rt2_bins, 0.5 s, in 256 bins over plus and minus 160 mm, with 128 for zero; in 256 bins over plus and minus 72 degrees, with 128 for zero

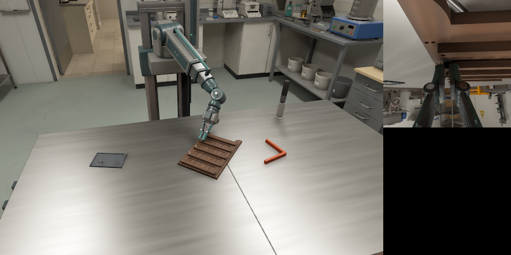R 619 63 34, 49 -49 -72, 70 71 -1, 6. Base. Camera 1616 -243 773, -81 20 -55, 24 97 0

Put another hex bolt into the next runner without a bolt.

0 128 128 128 128 128 128 199 128 128 128
